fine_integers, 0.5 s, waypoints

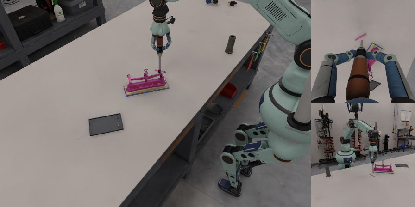R 588 120 167, -2 0 -100, -79 62 1, 22, tips 0 -26 146, 14 7 142, -14 7 142. Base. Camera -11 951 836, 42 -55 -73, -80 -60 -1
58850,11999,16724,13656,-28108,-46,2196,0,-2568,14557,1403,720,14233,-1384,696,14224,0,0,0

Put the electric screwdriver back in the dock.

51452,-3732,23104,9470,-29483,-289,749,0,492,12807,-293,-1088,12735,426,-1372,12537,0,15,0
